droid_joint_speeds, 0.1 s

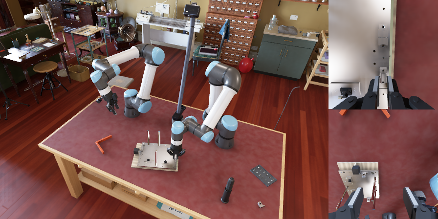R joints -19 -21 112 79 74 -130, 395 -325 302, -12 32 -94, -94 -34 0, 62. L joints 20 7 129 135 90 40, 410 150 62, 0 0 -100, -34 94 0, 11. Camera 1371 488 1252, -72 -33 -61, -42 91 2

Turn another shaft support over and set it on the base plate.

[0.00, 0.00, 0.00, 0.00, 0.00, 0.00, 0.27, 0.00, 0.00, 0.00, 0.00, 0.00, 0.00, 0.94]
